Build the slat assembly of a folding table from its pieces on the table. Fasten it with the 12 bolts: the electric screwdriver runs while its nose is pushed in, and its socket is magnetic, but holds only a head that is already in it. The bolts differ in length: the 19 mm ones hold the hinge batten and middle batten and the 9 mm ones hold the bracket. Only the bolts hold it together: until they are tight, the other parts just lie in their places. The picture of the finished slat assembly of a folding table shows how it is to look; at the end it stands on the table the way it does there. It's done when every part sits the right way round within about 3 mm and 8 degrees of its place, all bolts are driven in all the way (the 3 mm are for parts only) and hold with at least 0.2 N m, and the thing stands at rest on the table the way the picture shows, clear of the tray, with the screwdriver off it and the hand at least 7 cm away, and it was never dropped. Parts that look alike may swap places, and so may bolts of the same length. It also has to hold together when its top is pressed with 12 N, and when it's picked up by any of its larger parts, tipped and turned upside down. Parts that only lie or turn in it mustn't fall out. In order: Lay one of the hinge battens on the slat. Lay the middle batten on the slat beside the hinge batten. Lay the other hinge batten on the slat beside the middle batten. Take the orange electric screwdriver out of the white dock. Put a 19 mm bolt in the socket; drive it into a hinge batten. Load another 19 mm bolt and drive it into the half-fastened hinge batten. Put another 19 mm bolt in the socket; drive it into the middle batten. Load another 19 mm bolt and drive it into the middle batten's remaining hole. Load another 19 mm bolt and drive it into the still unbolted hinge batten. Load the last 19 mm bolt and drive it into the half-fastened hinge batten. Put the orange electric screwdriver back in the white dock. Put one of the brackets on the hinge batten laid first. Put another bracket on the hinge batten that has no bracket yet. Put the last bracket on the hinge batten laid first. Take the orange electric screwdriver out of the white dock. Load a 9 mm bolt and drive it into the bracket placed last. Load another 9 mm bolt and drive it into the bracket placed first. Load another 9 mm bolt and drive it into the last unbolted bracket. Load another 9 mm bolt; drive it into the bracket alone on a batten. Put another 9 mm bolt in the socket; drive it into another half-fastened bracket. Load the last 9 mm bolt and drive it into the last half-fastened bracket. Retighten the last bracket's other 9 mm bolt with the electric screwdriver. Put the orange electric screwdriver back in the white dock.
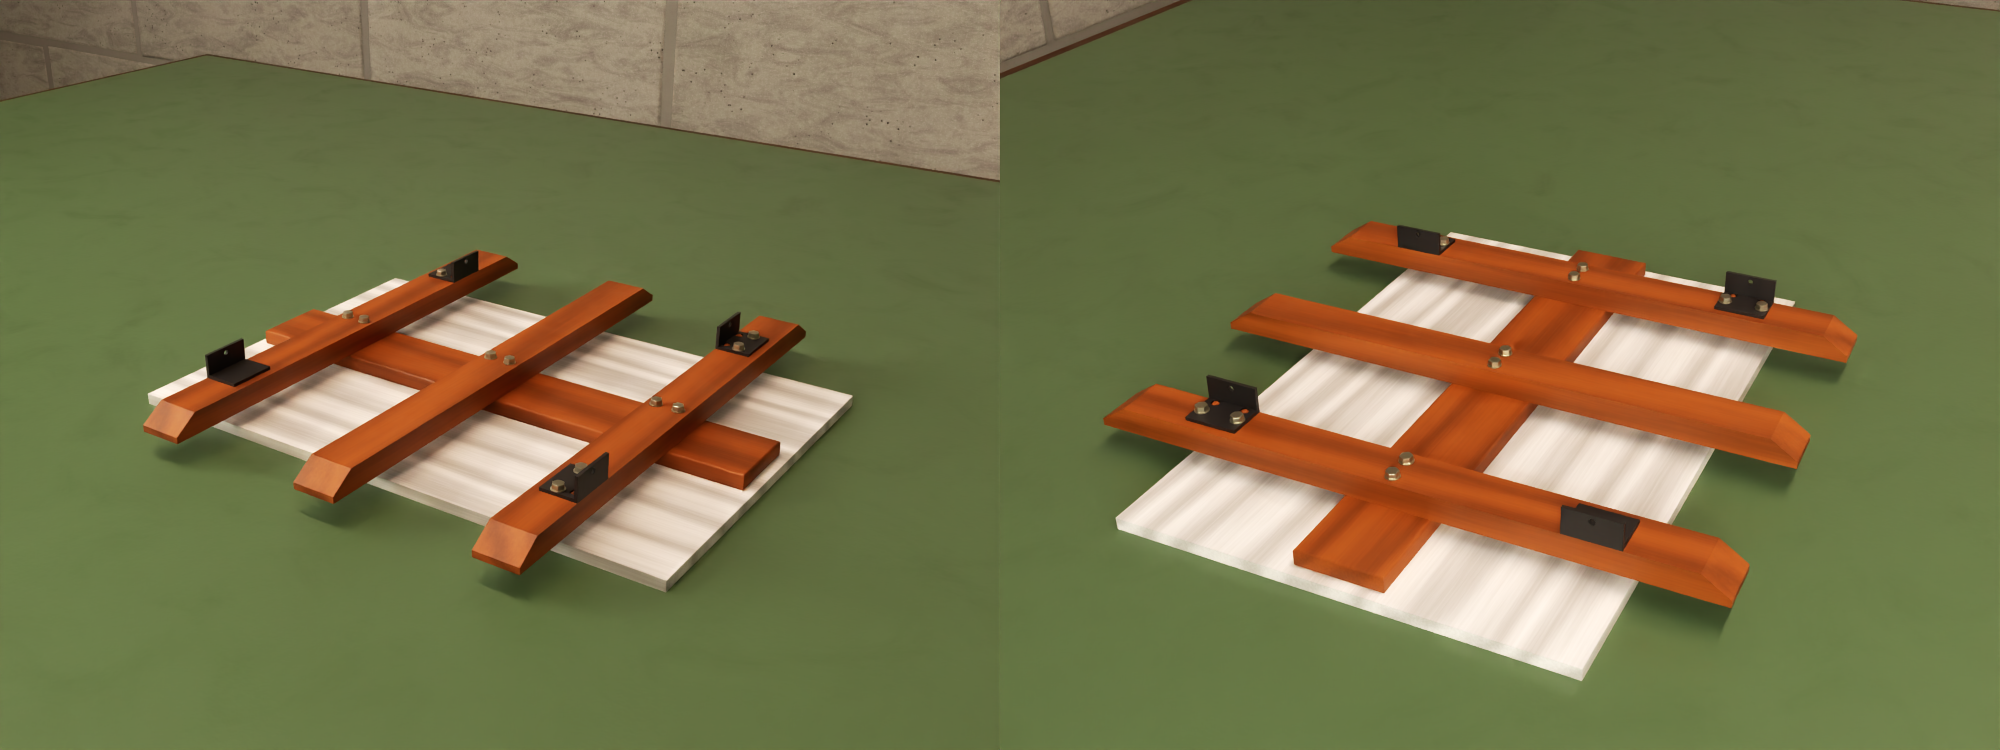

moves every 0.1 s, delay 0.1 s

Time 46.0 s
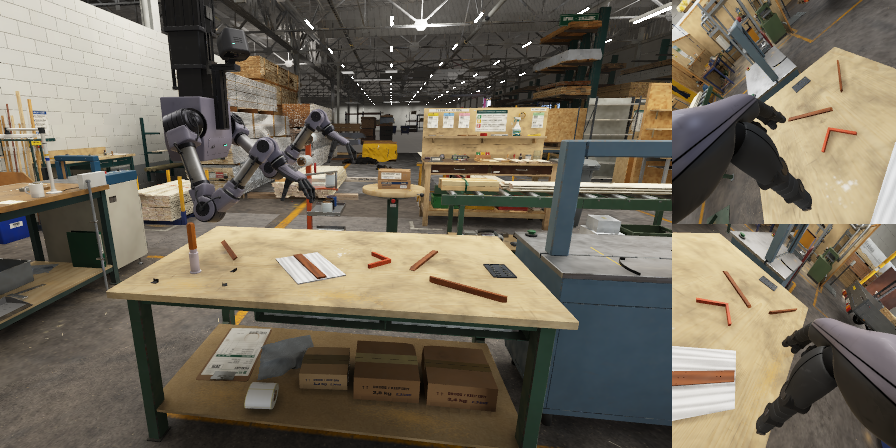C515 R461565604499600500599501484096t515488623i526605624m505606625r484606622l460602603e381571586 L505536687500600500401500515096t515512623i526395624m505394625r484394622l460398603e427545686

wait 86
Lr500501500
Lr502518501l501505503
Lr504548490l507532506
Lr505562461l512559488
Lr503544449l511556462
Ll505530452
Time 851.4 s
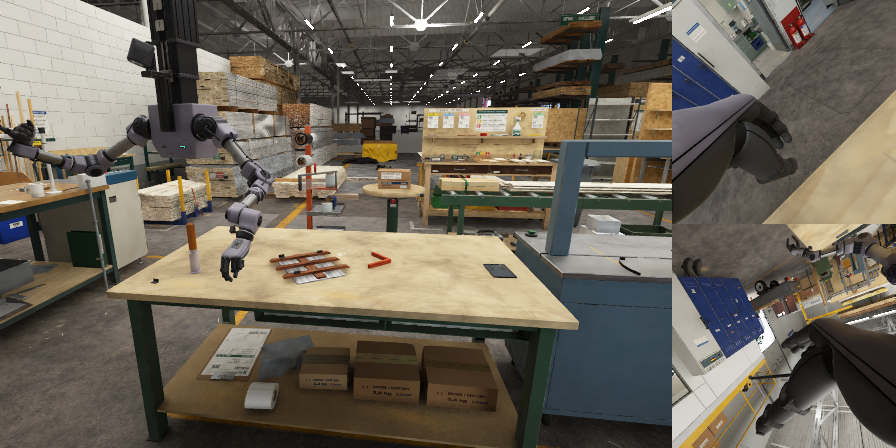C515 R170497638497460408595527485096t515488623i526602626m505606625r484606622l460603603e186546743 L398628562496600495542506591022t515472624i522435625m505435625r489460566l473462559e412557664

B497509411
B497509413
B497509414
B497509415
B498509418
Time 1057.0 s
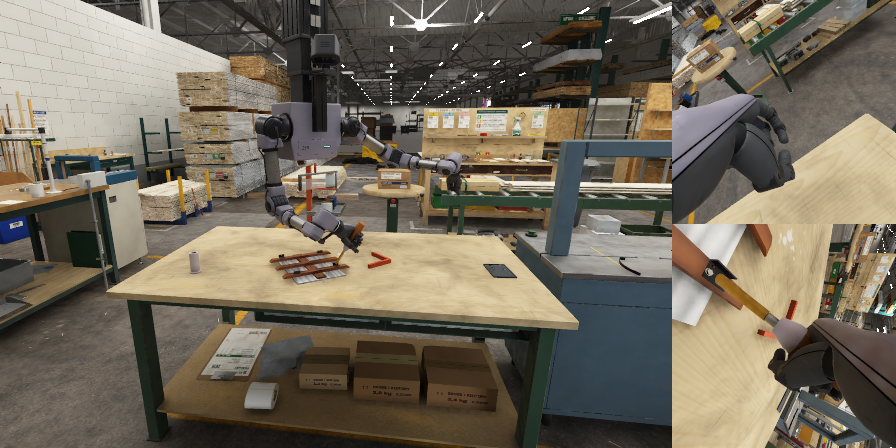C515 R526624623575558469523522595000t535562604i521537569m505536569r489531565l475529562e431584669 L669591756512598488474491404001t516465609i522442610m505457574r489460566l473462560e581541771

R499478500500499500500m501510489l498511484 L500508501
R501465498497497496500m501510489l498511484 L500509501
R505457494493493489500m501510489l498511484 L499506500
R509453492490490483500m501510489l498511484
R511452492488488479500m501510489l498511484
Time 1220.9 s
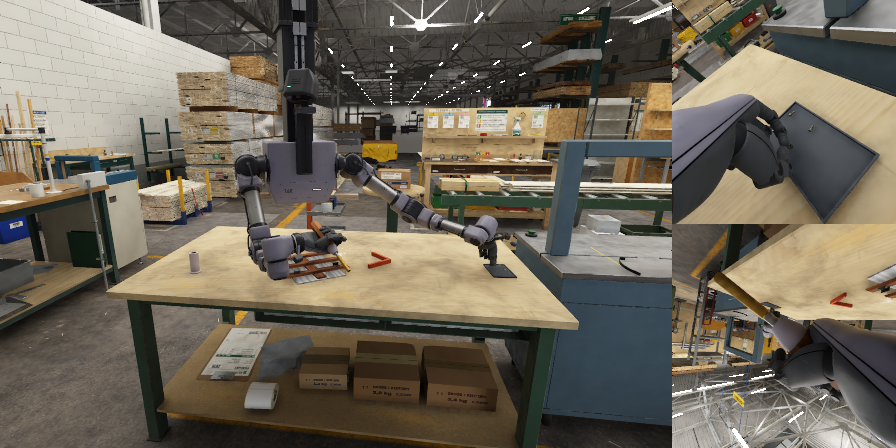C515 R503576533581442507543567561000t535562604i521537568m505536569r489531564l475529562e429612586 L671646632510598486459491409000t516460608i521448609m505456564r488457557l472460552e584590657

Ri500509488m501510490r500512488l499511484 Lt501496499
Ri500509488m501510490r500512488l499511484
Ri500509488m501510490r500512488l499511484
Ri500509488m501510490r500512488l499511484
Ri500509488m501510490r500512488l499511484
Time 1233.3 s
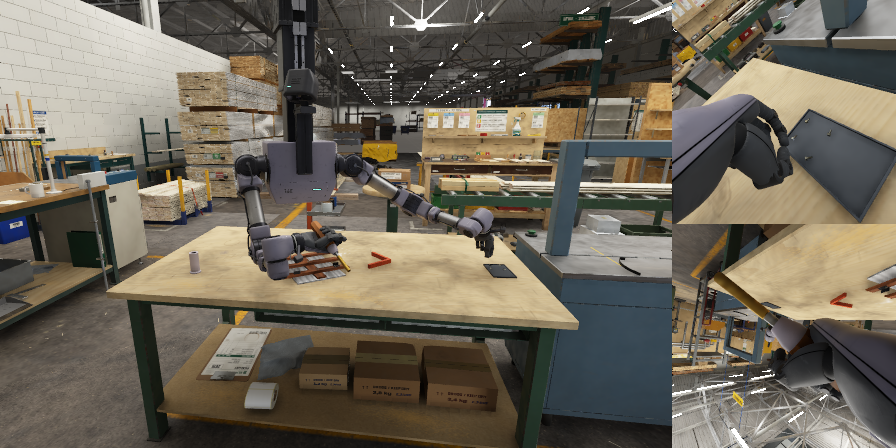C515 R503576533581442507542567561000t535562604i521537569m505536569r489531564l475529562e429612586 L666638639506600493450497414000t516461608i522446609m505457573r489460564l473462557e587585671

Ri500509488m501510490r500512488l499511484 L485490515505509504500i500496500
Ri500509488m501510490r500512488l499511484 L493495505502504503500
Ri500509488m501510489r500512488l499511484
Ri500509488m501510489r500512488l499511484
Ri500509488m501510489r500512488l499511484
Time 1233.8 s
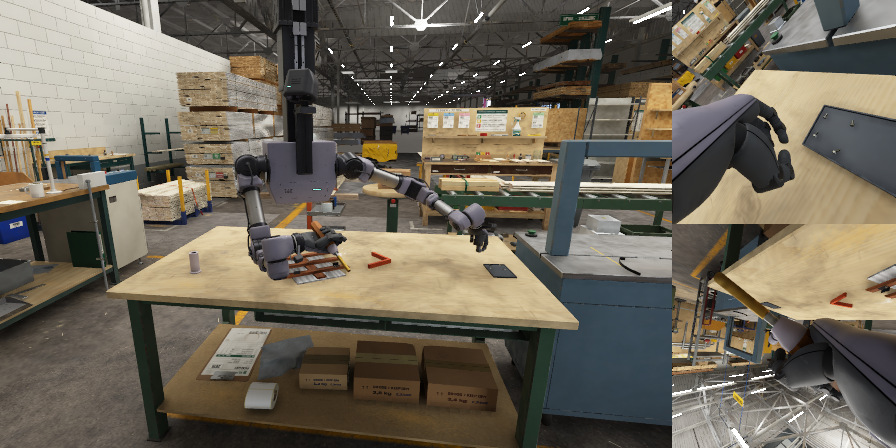C515 R503576533581442507543567561000t535562604i521537569m505536569r489531564l475529562e429612586 L661634644501600499441500419001t515465608i522442610m505457574r489460566l473462559e592570686

Ri500509488m501510489r500512488l499511484
Ri500509488m501510490r500512488l499511484
Ri500509488m501510490r500512488l499511484
Ri500509488m501510490r500512488l499511484
Ri500509488m501510489r500512488l499511484
Ri500509488m501510489r500512488l499511484
Ri500509488m501510489r500512488l499511484
Ri500509488m501510490r500512488l499511484
Ri500509488m501510490r500512488l499511484
Ri500509488m501510490r500512488l499511484
Ri500509488m501510489r500512488l499511484
Ri500509488m501510489r500512488l499511484
Ri500509488m501510489r500512488l499511484
Ri500509488m501510489r500512488l499511484
Ri500509488m501510490r500512488l499511484
Ri500509488m501510490r500512488l499511484
Ri500509488m501510490r500512488l499511484
Ri500509488m501510489r500512488l499511484
Ri500509488m501510489r500512488l499511484
Ri500509488m501510489r500512488l499511484
Ri500509488m501510490r500512488l499511484
Ri500509488m501510490r500512488l499511484
Ri500509488m501510490r500512488l499511484
Ri500509487m501510489r500512488l499511484
Ri500509487m501510489r500512488l499511484
Ri500509488m501510489r500512488l499511484
Ri500509488m501510490r500512488l499511484
Ri500509488m501510490r500512488l499511484
Ri500509488m501510490r500512488l499511484
Ri500509488m501510489r500512488l499511484
Ri500509488m501510489r500512488l499511484
Ri500509488m501510490r500512488l499511484
Ri500509488m501510490r500512488l499511484
Ri500509488m501510490r500512488l499511484
Ri500509488m501510490r500512488l499511484
Ri500509488m501510489r500512488l499511484
Ri500509488m501510489r500512488l499511484
Ri500509488m501510489r500512488l499511484
Ri500509488m501510490r500512488l499511484
Ri500509488m501510490r500512488l499511484
Ri500509488m501510490r500512488l499511484
Ri500509488m501510490r500512488l499511484
Ri500509488m501510490r500512488l499511484
Ri500509488m501510490r500512488l499511484
Ri500509488m501510489r500512488l499511484
Ri500509488m501510489r500512488l499511484
Ri500509488m501510489r500512488l499511484
Ri500509488m501510490r500512488l499511484
Ri500509488m501510490r500512488l499511484
Ri500509488m501510490r500512488l499511484
Ri500509488m501510490r500512488l499511484
Ri500509488m501510490r500512488l499511484
Ri500509488m501510490r500512488l499511484
Ri500510488m501510489r500512488l499511484
Ri500510488m501510489r500512488l499511484
Ri500510488m501510489r500512488l499511484
Ri500510488m501510490r500512488l499511484
Ri500510488m501510490r500512488l499511484
Ri500510488m501510490r500512488l499511484
Ri500510488m501510490r500512488l499511484
Ri500510488m501510489r500512488l499511484
Ri500510488m501510489r500512488l499511484
Ri500510488m501510489r500512488l499511484
Ri500510488m501510490r500512488l499511484
Ri500510488m501510490r500512488l499511484
Ri500510488m501510490r500512488l499511484
Ri500510488m501510490r500512488l499511484
Ri500510488m501510489r500512488l499511484
Ri500510488m501510489r500512488l499511484
Ri500510488m501510489r500512488l499511484
Ri500510488m501510490r500512488l499511484
Ri500510488m501510490r500512488l499511484
Ri500510488m501510490r500512488l499511484
Ri500510488m501510490r500512488l499511484
Ri500510488m501510490r500512488l499511484
Ri500510488m501510489r500512488l499511484
Ri500510488m501510489r500512488l499511484
Ri500510488m501510489r500512488l499511484
Ri500510488m501510490r500512488l499511484
Ri500510488m501510490r500512488l499511484
Ri500510488m501510490r500512488l499511484
Ri500510488m501510490r500512488l499511484
Ri500510488m501510489r500512488l499511484
Ri500510488m501510489r500512488l499511484
Ri500510488m501510489r500512488l499511484
Ri500510488m501510490r500512488l499511484
Ri500510488m501510490r500512488l499511484
Ri500510488m501510490r500512488l499511484
Ri500510488m501510490r500512488l499511484
Ri500510488m501510489r500512488l499511484
Ri500510488m501510489r500512488l499511484
Ri500510489m501510489r500512488l499511484
Ri500510489m501510490r500512488l499511484
Ri500510488m501510490r500512488l499511484
Ri500510488m501510490r500512488l499511484
Ri500509488m501510489r500512488l499511484
Ri500509488m501510489r500512488l499511484
Ri500509488m501510489r500512488l499511484
Ri500510488m501510489r500512488l499511484
Ri500510488m501510490r500512488l499511484
Ri500510488m501510490r500512488l499511484
Ri500509488m501510490r500512488l499511484
Ri500509488m501510489r500512488l499511484
Ri500509488m501510489r500512488l499511484
Ri500509488m501510489r500512488l499511484
Ri500509488m501510489r500512488l499511484
Ri500509488m501510490r500512488l499511484
Ri500509488m501510490r500512488l499511484
Ri500509488m501510490r500512488l499511484
Ri500509488m501510489r500512488l499511484
Ri500509488m501510489r500512488l499511484
Ri500509488m501510489r500512488l499511484
Ri500509488m501510490r500512488l499511484
Ri500509488m501510490r500512488l499511484
Ri500509488m501510490r500512488l499511484
Ri500509488m501510489r500512488l499511484
Ri500509488m501510489r500512488l499511484
Ri500509488m501510489r500512488l499511484
Ri500509488m501510489r500512488l499511484
Ri500509488m501510490r500512488l499511484
Ri500509488m501510490r500512488l499511484
Ri500509488m501510490r500512488l499511484
Ri500509488m501510489r500512488l499511484
Ri500509488m501510489r500512488l499511484
Ri500509488m501510489r500512488l499511484
Ri500509488m501510489r500512488l499511484
Ri500509488m501510490r500512488l499511484
Ri500509488m501510490r500512488l499511484
Ri500509488m501510490r500512488l499511484
Ri500509488m502510489r500512488l499511484
Ri500509488m502510489r500512488l499511484
Ri500509488m502510489r500512488l499511484
Ri500509488m502510490r500512488l499511484
Ri500509488m502510490r500512488l499511484
Ri500509488m502510490r500512488l499511484
Ri500509488m502510489r500512488l499511484
Ri500509488m502510489r500512488l499511484
Ri500509488m502510489r500512488l499511484
Ri500509488m502510489r500512488l499511484
Ri500509488m502510490r500512488l499511484
Ri500509488m502510490r500512488l499511484
Ri500509488m502510490r500512488l499511484
Ri500509488m502510489r500512488l499511484
Ri500509488m502510489r500512488l499511484
Ri500509488m502510489r500512488l499511484
Ri500509488m502510489r500512488l499511484
Ri500509488m502510490r500512488l499511484
Ri500509488m502510490r500512488l499511484
Ri500509488m502510490r500512488l499511484
Ri500509488m502510489r500512488l499511484
Ri500509488m502510489r500512488l499511484
Ri500509488m502510489r500512488l499511484
Ri500509488m502510490r500512488l499511484
Ri500509488m502510490r500512488l499511484
Ri500509488m502510490r500512488l499511484
Ri500509488m502510489r500512488l499511484
Ri500509488m502510489r500512488l499511484
Ri500509488m502510489r500512488l499511484 L501503497500504501500t500503500i500497500
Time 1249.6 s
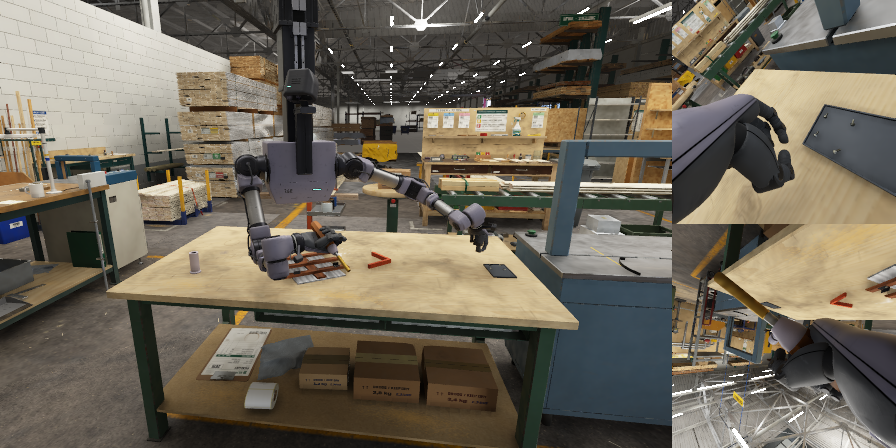C515 R503576533581442507543567561000t535562604i521537569m505536569r489531564l475529562e429612586 L661634644500600499441500419001t515465608i522442610m505457574r489460566l473462559e592570686

Ri500509488m502510489r500512488l499511484 L502508491498511503500t500507500i501494500
Ri500509488m502510490r500512488l499511484 L503511486496517505500t500510502i501491500
Ri500509488m502510490r500512488l499511484 L503511484496520505500t500511501i501489500
Ri500509488m502510490r500512488l499511484 L504511484496520504500t500511501i501489500
Ri500509488m502510489r500512488l499511484 L504511484496519504500t500511501i501489502
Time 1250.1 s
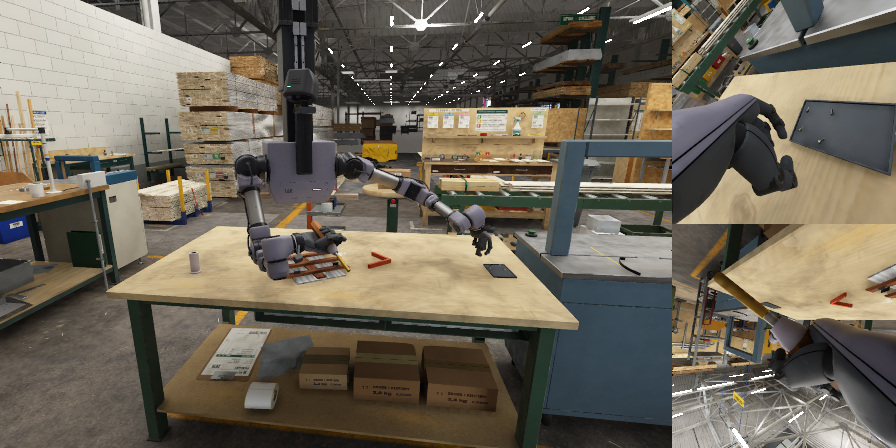C515 R503576534581442507543567561000t535562604i521537569m505536569r489531564l475529562e429612586 L662638640494600496426493433015t515475609i523432610m505457574r489460566l473462559e591571686

Ri500509488m502510489r500512488l499511484 L503512486496516504500t500511505i501489506
Ri500509488m502510489r500512488l499511484 L502515491497511503500t500511510i501490510
Ri500509488m502510490r500512488l499511484 L501516496499505501500t500509509i501492509
Ri500509488m502510490r500512488l499511484 L500515499t500505506i500496506
Ri500509488m502510490r500512488l499511484 L498510499
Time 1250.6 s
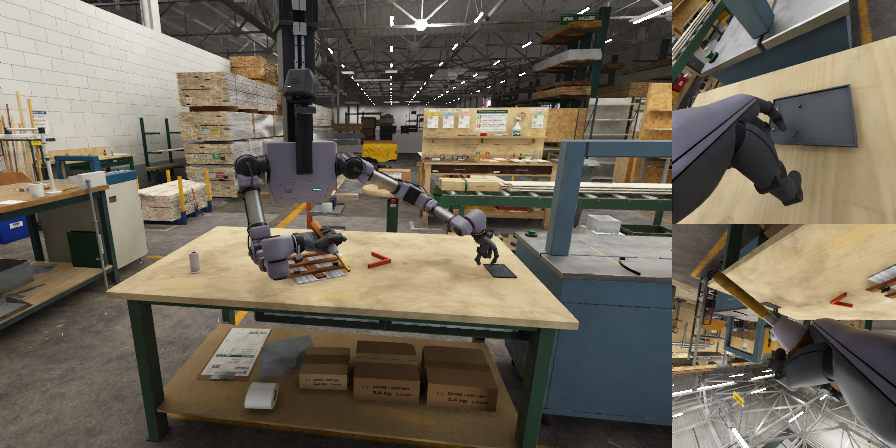C515 R503576534581442507543567561000t535562604i521537569m505536569r489531564l475529562e429612586 L663645634487599494413486453041t515492618i524415619m505457574r489460566l473462559e589578683

Ri500509488m502510489r500512488l499511484 L496505499
Ri500509488m502510489r500512488l499511484 L495503498
Ri500509488m502510489r500512488l499511484 L493503497
Ri500509488m502510489r500512488l499511484 L493503495
Ri500509488m502510490r500512488l499511484 L493502495
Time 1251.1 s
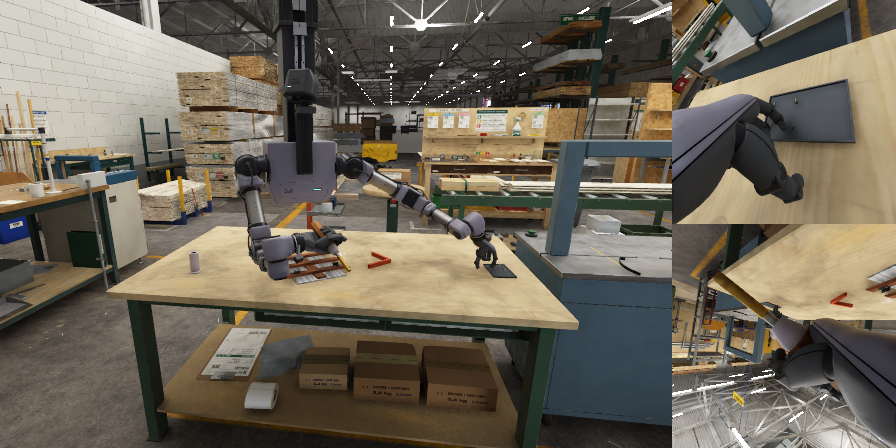C515 R503576534581442507543567561000t535562604i521537569m505536569r489531564l475529562e429612586 L661647633488599494413487453044t515494621i524412622m505457574r489460566l473462559e587581683

Ri500509488m502510490r500512488l499511484 L494502495i500502500
Ri500509488m502510490r500512488l499511484 L495502494
Ri500509488m502510489r500512488l499511484 L496502493i500503500
Ri500509488m502510489r500512488l499511484 L497502493
Ri500509488m502510489r500512488l499511484 L498502493
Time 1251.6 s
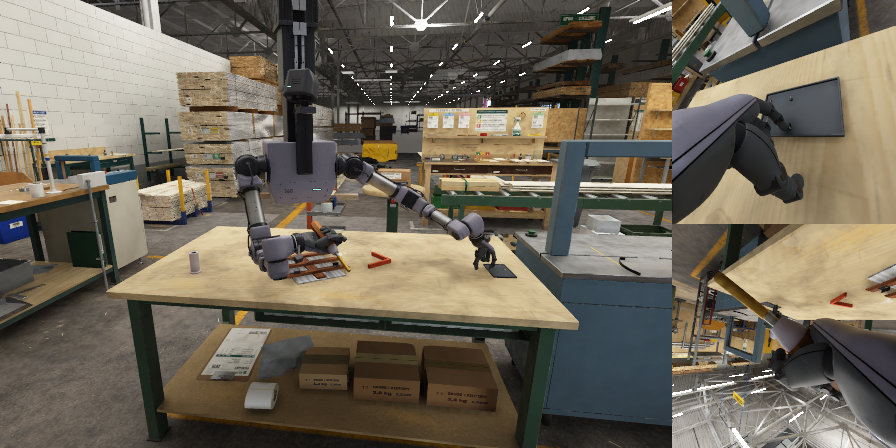C515 R503576534581442507543567561000t535562604i521537569m505536569r489531564l475529562e429612586 L660647631488599494413487453044t515494621i524413622m505457574r489460566l473462559e587582682

Ri500509488m502510489r500512488l499511484 L498502493
Ri500509488m502510490r500512488l499511484 L499502493
Ri500509488m502510490r500512488l499511484 L500502494
Ri500509488m502510490r500512488l499511484 L501502494
Ri500509488m502510489r500512488l499511484 L502502495i500499501
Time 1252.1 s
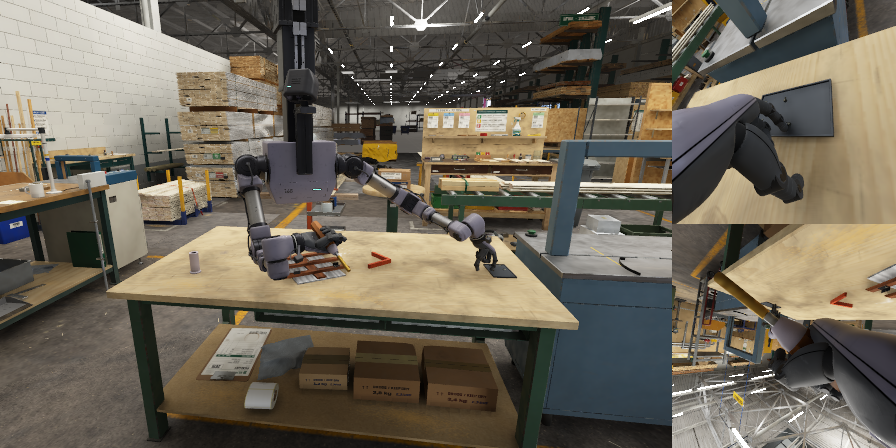C515 R503576534581442507543567561000t535562604i521537569m505536569r489531564l475529562e429612586 L660647628488599494413487453043t515494621i524415621m505457574r489460566l473462559e586586678

Ri500509488m502510489r500512488l499511484 L503501495
Ri500509488m502510489r500512488l499511484 L503501495i500497501
Ri500509488m502510490r500512488l499511484 L504502496i500497500
Ri500509488m502510490r500512488l499511484 L505502496i500497500
Ri500509488m502510490r500512488l499511484 L504502497i500496500
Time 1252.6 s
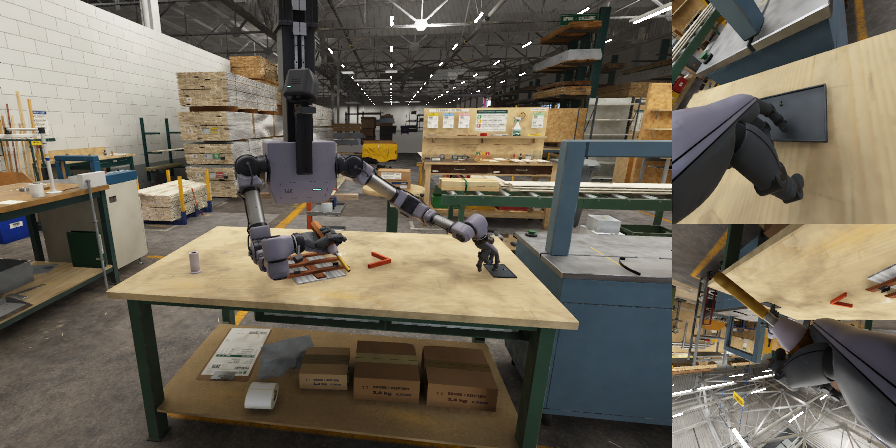C515 R503576534581442507543567561000t535562604i521537569m505536569r489531564l475529562e429612586 L662647626488599494413486453042t515494621i524416622m505457574r489460566l473462559e585588674

Ri500509488m502510489r500512488l499511484 L503502498
Ri500509488m502510489r500512488l499511484 L502500499i500496500
Ri500509488m502510489r500512488l499511484 L501496498
Ri500509488m502510489r500512488l499511484 L501491498t500497495i500502495
Ri500509488m502510490r500512488l499511484 L502486499t500493490i499508490
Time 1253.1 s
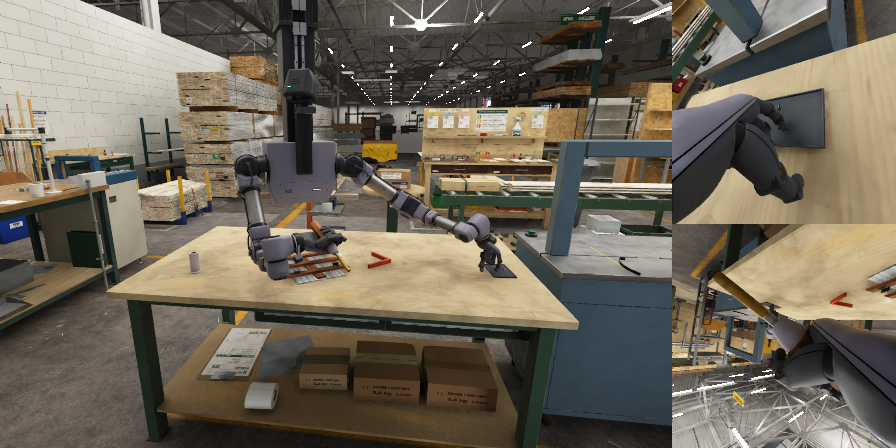C515 R503576534581442507543567561000t535562604i521537569m505536569r489531564l475529562e429612586 L663647625488599494413486453044t515494621i524412622m505457574r489460566l473462559e585589671

Ri500509488m502510490r500512488l499511484 L504487503499500499500t500491489i499511489
Ri500509488m502510490r500512488l499511484 L508493508497500497500t500490493i499510493
Ri500509488m502510489r500512488l499511484 L510498511496500496500t500490496i499510497
Ri500509488m502510489r500512488l499511484 L511500512496499496500t500490499i499510499
Ri500509488m502510489r500512488l499511484 L511500511496499496500t500490499i499510499
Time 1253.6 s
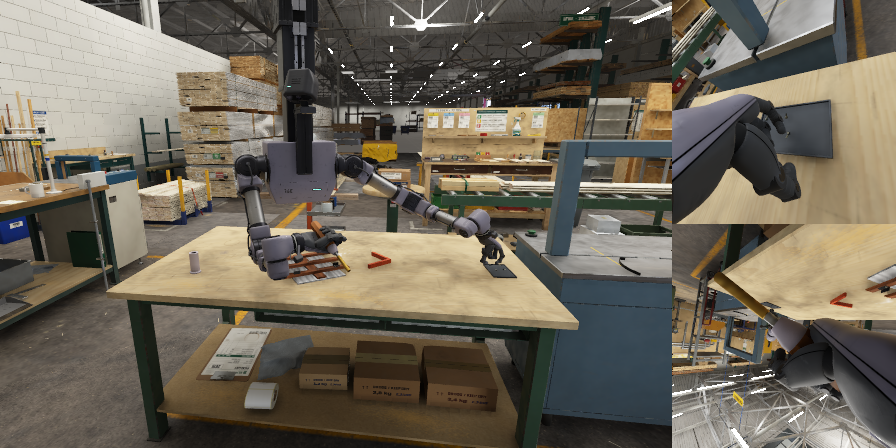C515 R503576534581442507542567561000t535562604i521537569m505536569r489531564l475529562e429612586 L666642627491599491412488453024t515481609i523427610m505457574r489460566l473462559e587584676

Ri500509488m502510490r500512488l499511484 L511500512496500496500t500491500i499510500
Ri500509488m502510490r500512488l499511484 L511500513496500496500i499505500
Ri500509488m502510490r500512488l499511484 L510501513496499496500t500496500i499505500
Ri500509488m502510489r500512488l499511484 L508501510497499497500t500496500
Ri500509488m502510489r500512488l499511484 Lt500501498i499507497m500500499r500500499
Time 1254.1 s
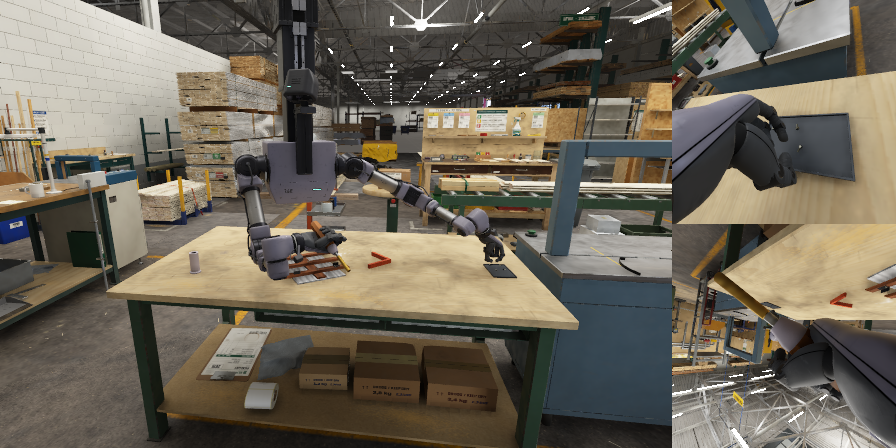C515 R503576534581442507542567561000t535562604i521537569m505536569r489531564l475529562e429612586 L672643633498599484412491453006t515469609i522439610m505457574r489460566l473462559e589577683

Ri500509488m502510489r500512488l499511484 Lt502491494i499515492m500500497r500500497l500500498
Ri500509488m502510489r500512488l499511484 L500500499t503482489i499520487
Ri500509488m502510490r500512488l499511484 Lt502484492i499512492m500500497r500500497l500500497
Ri500509488m502510490r500512488l499511484 Lt499503504i501491505m500500502r500500503l500500502
Ri500509488m502510490r500512488l499511484 Li501491505
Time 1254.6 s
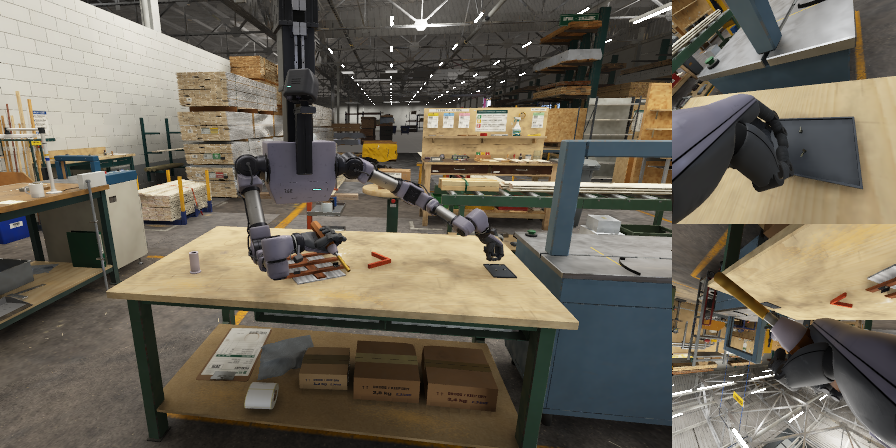C515 R503576533581442507543567561000t535562604i521537569m505536569r489531564l475529562e429612586 L673643634499599483412491453000t516461604i521451605m505456571r489460563l473462557e590575685

Ri500509488m502510489r500512488l499511484
Ri500509488m502510489r500512488l499511484
Ri500509488m502510489r500512488l499511484
Ri500509488m502510489r500512488l499511484
Ri500509488m502510490r500512488l499511484
Ri500509488m502510490r500512488l499511484
Ri500509488m502510490r500512488l499511484
Ri500509488m502510489r500512488l499511484
Ri500509487m502510489r500512488l499511484
Ri500509487m502510489r500512488l499511484
Ri500509488m502510490r500512488l499511484
Ri500509488m502510490r500512488l499511484
Ri500509488m502510490r500512488l499511484
Ri500509488m502510490r500512488l499511484
Ri500509488m502510489r500512488l499511484
Ri500509488m502510489r500512488l499511484
Ri500509488m502510489r500512488l499511484
Ri500509488m502510490r500512488l499511484
Ri500509488m502510490r500512488l499511484
Ri500509488m502510490r500512488l499511484
Ri500509488m502510490r500512488l499511484
Ri500509488m502510490r500512488l499511484
Ri500509488m502510490r500512488l499511484
Ri500509488m502510489r500512488l499511484
Ri500509488m502510489r500512488l499511484
Ri500509488m502510489r500512488l499511484
Ri500509488m502510490r500512488l499511484
Ri500509488m502510490r500512488l499511484
Ri500509488m502510490r500512488l499511484
Ri500509488m502510490r500512488l499511484
Ri500509488m502510490r500512488l499511484
Ri500509488m502510490r500512488l499511484
Ri500509488m502510489r500512488l499511484
Ri500509488m502510489r500512488l499511484
Ri500510488m502510489r500512488l499511484
Ri500510488m502510490r500512488l499511484
Ri500510488m502510490r500512488l499511484
Ri500510488m502510490r500512488l499511484
Ri500510488m502510490r500512488l499511484
Ri500510488m502510490r500512488l499511484
Ri500510488m502510489r500512488l499511484
Ri500510488m502510489r500512488l499511484
Ri500510488m502510489r500512488l499511484
Ri500510488m502510490r500512488l499511484
Ri500510488m502510490r500512488l499511484
Ri500510488m502510490r500512488l499511484
Ri500510488m502510490r500512488l499511484
Ri500510488m502510489r500512488l499511484
Ri500510488m502510489r500512488l499511484
Ri500510488m502510489r500512488l499511484
Ri500510488m502510490r500512488l499511484
Ri500510488m502510490r500512488l499511484
Ri500510488m502510490r500512488l499511484
Ri500510488m502510490r500512488l499511484
Ri500510488m502510489r500512488l499511484
Ri500510488m502510489r500512488l499511484
Ri500510488m502510489r500512488l499511484
Ri500510488m502510490r500512488l499511484
Ri500510488m502510490r500512488l499511484
Ri500510488m502510490r500512488l499511484
Ri500510488m502510490r500512488l499511484
Ri500510488m502510490r500512488l499511484
Ri500510488m502510489r500512488l499511484
Ri500510488m502510489r500512488l499511484
Ri500510488m502510489r500512488l499511484
Ri500510488m502510490r500512488l499511484
Ri500510488m502510490r500512488l499511484
Ri500510488m502510490r500512488l499511484
Ri500510489m502510490r500512488l499511484
Ri500510489m502510489r500512488l499511484
Ri500510488m502510489r500512488l499511484
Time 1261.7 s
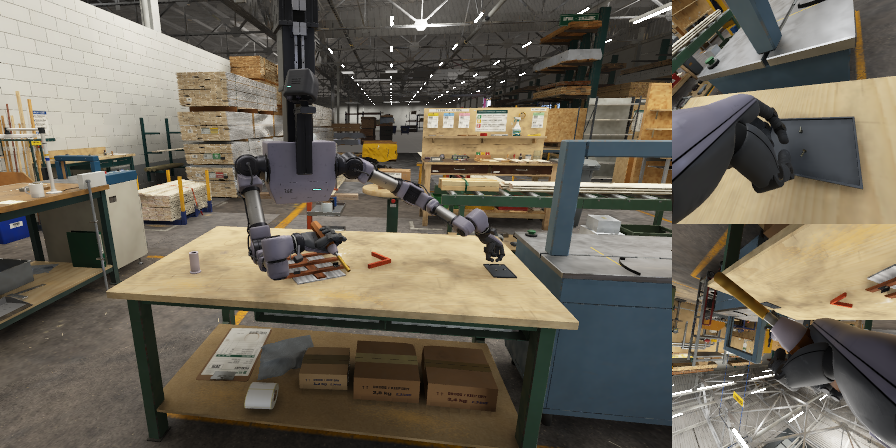C515 R503576533581442507543567561000t535562604i521537569m505536569r489531564l475529562e429612586 L673643634499599483412491453001t515465608i522442610m505456574r489460566l473462560e590575685

Ri500509488m502510489r500512488l499511484 L501502499500495500500
Ri500509488m502510489r500512488l499511484 L501504497500487499500
Ri500510488m502510490r500512488l499511484 L499506495500479499500
Ri500510488m502510490r500512488l499511484 L498507494500474500500
Ri500510488m502510490r500512488l499511484 L499508493500471500500
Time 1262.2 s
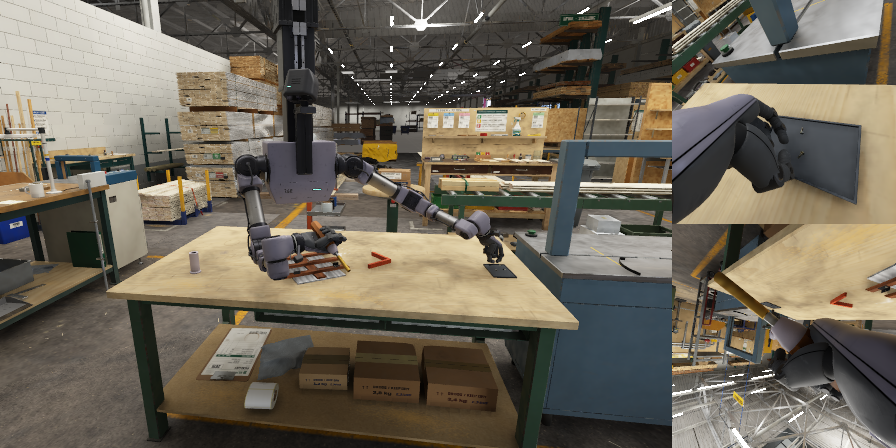C515 R503576534581442507543567561000t535562604i521537569m505536569r489531564l475529562e429612586 L673644633503598483424492436001t515465608i522442610m505456574r489460566l473462560e588582678

Ri500510488m502510489r500512488l499511484 L500508492500470500500
Ri500510488m502510489r500512488l499511484 L500509493500474499500
Ri500509488m502510489r500512488l499511484 L499511495501480499500
Ri500509488m502510489r500512488l499511484 L499511497501488500500
Ri500509488m502510490r500512488l499511484 L500509498
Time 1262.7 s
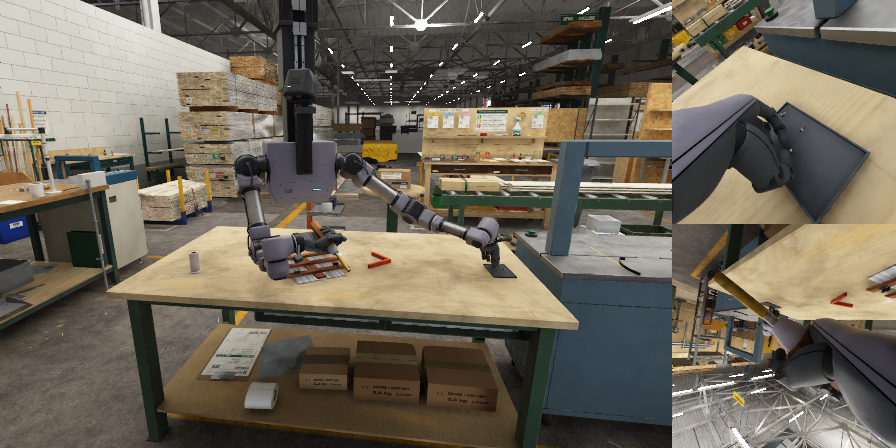C515 R503576533581442507543567561000t535562604i521537569m505536569r489531564l475529562e429612586 L673649630510598485458491410001t515465608i522442610m505456574r489460566l473462560e584590653

Ri500510488m502510490r500512488l499511484 L500506500
Ri500510488m502510490r500512488l499511484 L500505501
Ri500509488m502510489r500512488l499511484 L500503501
Ri500509488m502510489r500512488l499511484
Ri500509488m502510489r500512488l499511484
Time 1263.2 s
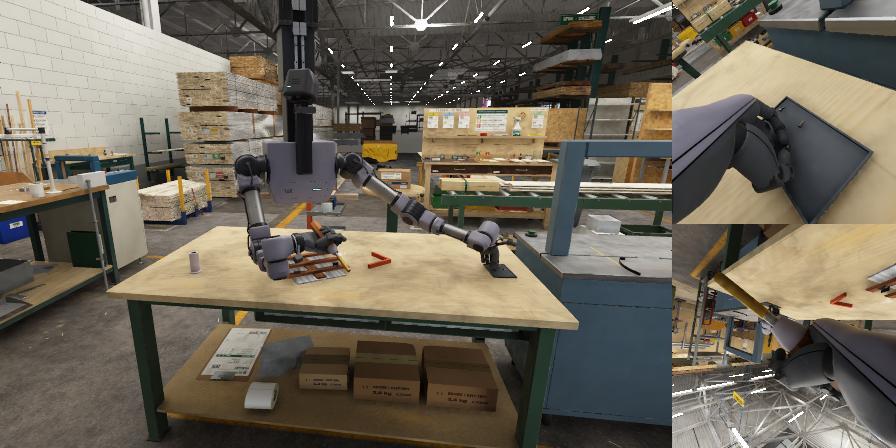C515 R503576534581442507543567561000t535562604i521537569m505536569r489531564l475529562e429612586 L673652630511598486460491409001t515465608i522442610m505456574r489460566l473462560e583590648

Ri500509488m502510490r500512488l499511484
Ri500509488m502510490r500512488l499511484
Ri500509488m502510490r500512488l499511484
Ri500509488m502510489r500512488l499511484 L500501500
Ri500509488m502510489r500512488l499511484
Ri500509488m502510489r500512488l499511484 L500502500
Ri500509488m502510489r500512488l499511484
Ri500509488m502510490r500512488l499511484 L499502499
Ri500509488m502510490r500512488l499511484 L499502499i500498501
Ri500509488m502510490r500512488l499511484
Ri500509488m502510489r500512488l499511484
Ri500509488m502510489r500512488l499511484
Ri500509488m502510489r500512488l499511484
Ri500509488m502510490r500512488l499511484
Ri500509488m502510490r500512488l499511484 Lt500498500i500500501
Ri500509488m502510490r500512488l499511484 Lt500498499i500501500r500500499
Ri500509488m502510489r500512488l499511484 Lt501497498i500502499m500500497r500500497l500500498
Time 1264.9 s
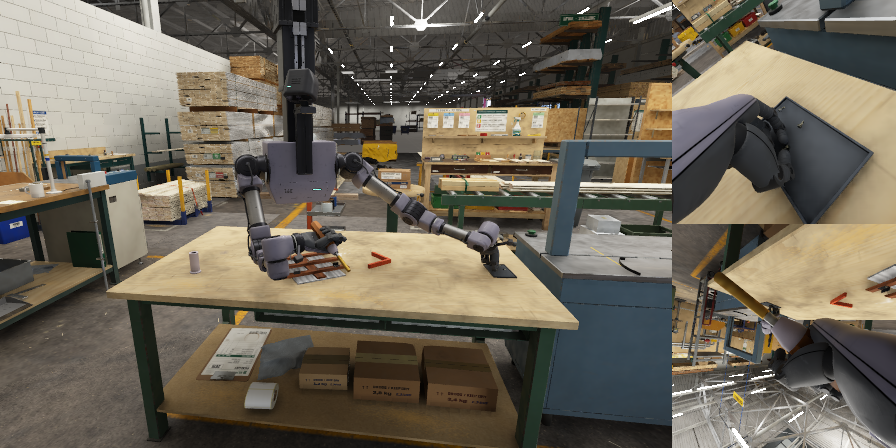C515 R503576534581442507543567561000t535562604i521537569m505536569r489531564l475529562e429612586 L673652630511598486460492409000t515465608i522443609m505456574r489460566l473462560e583590648

Ri500509488m502510489r500512488l499511484 Lt501497499i500502499
Ri500509488m502510489r500512488l499511484 Lt500498500i500501500m500500497r500500497l500500497
Ri500509488m502510489r500512488l499511484 Lt500499500i500501500m500500497r500500497
Ri500509488m502510490r500512488l499511484 Lt500499500m500500497r500500497l500500498
Ri500509488m502510490r500512488l499511484 Lm500500497r500499498l500500498
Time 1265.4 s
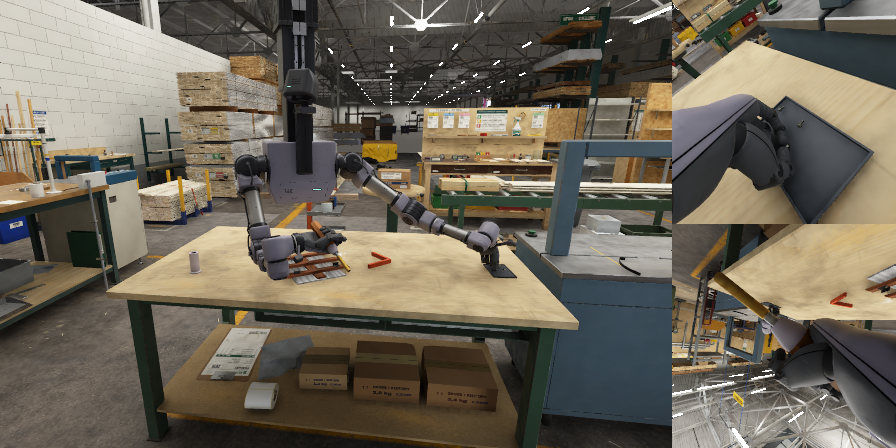C515 R503576534581442507543567561000t535562604i521537569m505536569r489531564l475529562e429612586 L673652630511598486460492409000t516461607i522445608m505456570r489460562l473462557e583590648

Ri500509488m502510490r500512488l499511484 Lt500499500m500500497r500499498l500500498
Ri500509488m502510489r500512488l499511484 Li500501501l500499498
Ri500509488m502510489r500512488l499511484 Lt500499500r500499499
Ri500509488m502510489r500512488l499511484
Ri500509488m502510490r500512488l499511484 Lt500499500i500501500
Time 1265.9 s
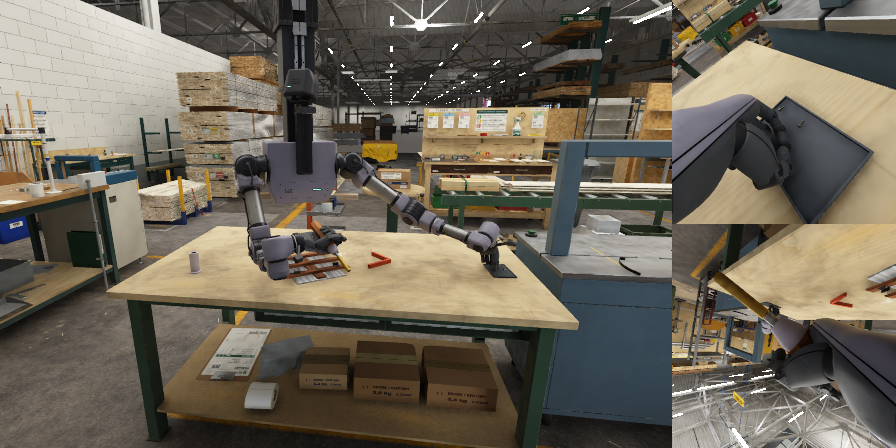C515 R503576534581442507543567561000t535562604i521537569m505536569r489531564l475529562e429612586 L673652630511598486460491409000t516460607i522446608m505456566r488459559l473461554e583590648

Ri500509488m502510490r500512488l499511484 Lt500499500
Ri500509488m502510490r500512488l499511484 Li500501500
Ri500509488m502510489r500512488l499511484 Lt500499500
Ri500509488m502510489r500512488l499511484
Ri500509488m502510489r500512488l499511484 Li500501500
Ri500509488m502510490r500512488l499511484 Lt500498499i500502499
Ri500509488m502510490r500512488l499511484 Lm500500501r500500501
Ri500509488m502510490r500512488l499511484 Lt500497499m500500502l500500501
